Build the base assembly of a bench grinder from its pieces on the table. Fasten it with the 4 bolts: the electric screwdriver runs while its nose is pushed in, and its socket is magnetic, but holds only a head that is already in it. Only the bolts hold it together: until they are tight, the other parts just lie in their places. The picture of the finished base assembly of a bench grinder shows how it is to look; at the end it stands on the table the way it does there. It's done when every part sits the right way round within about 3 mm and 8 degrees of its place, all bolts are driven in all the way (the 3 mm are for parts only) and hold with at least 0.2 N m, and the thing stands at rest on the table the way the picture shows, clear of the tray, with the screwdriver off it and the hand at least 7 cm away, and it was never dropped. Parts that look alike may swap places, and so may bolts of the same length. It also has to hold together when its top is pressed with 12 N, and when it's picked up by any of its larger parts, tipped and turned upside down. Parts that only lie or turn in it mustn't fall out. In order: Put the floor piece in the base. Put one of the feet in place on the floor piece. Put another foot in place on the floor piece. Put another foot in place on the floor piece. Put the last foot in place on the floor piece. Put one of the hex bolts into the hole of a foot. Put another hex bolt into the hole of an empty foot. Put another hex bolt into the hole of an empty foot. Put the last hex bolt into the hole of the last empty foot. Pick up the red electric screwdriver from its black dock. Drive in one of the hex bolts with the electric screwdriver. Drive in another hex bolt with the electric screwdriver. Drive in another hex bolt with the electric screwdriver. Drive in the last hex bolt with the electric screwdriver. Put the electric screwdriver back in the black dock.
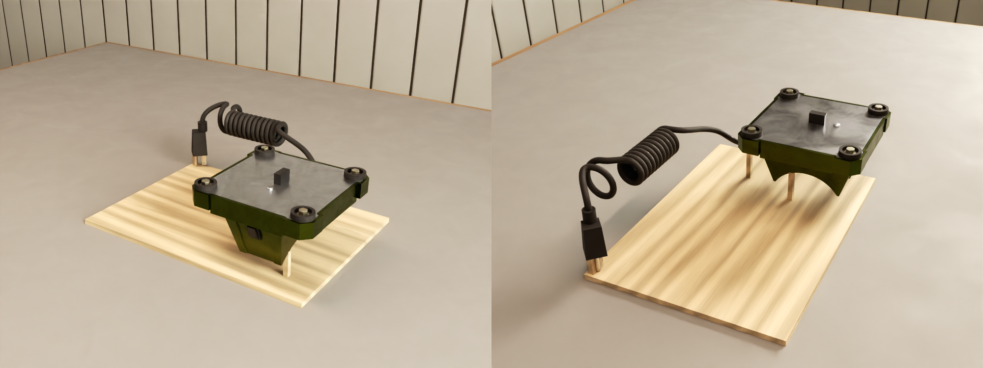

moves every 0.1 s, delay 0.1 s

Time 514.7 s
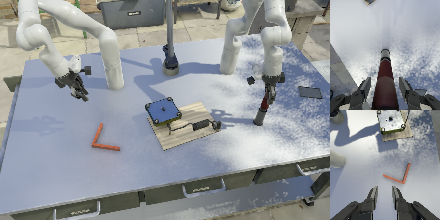C548 R412708461538592506519498402031e359615526 L618721472519598498508500600062e602593536

hold
L500499500
L500494500
L500486500
L501475500
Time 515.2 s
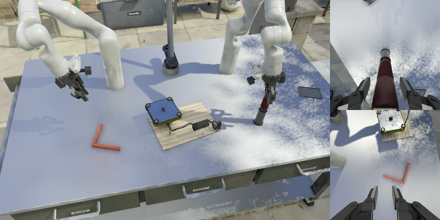C548 R412708461538592506519498402031e359615526 L618719472519598498508500600063e602593537

L501468500500499500500
L500463500
L499467500
L500475500
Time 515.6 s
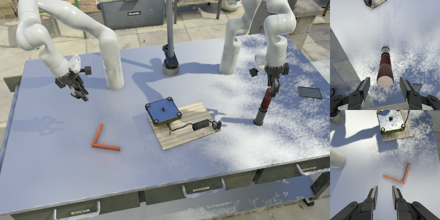C548 R412708461538592506519498402031e359615526 L617706473519598498507501600063e601590544

L500485500
hold
hold
hold
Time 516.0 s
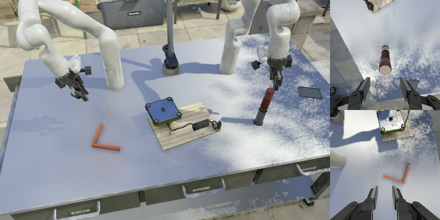C548 R412708461538592506519498402031e359615526 L617700472519598498507501600063e600590545

hold
hold
hold
hold
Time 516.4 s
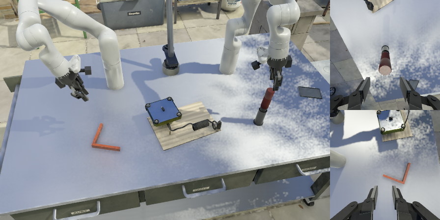C548 R412708461538592506519498402031e359615526 L617700472519598498507500600063e600590545

hold
hold
hold
hold
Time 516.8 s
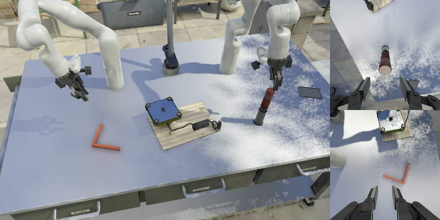C548 R412708461538592506519498402031e359615526 L617700472519598498507500600063e600590545

done
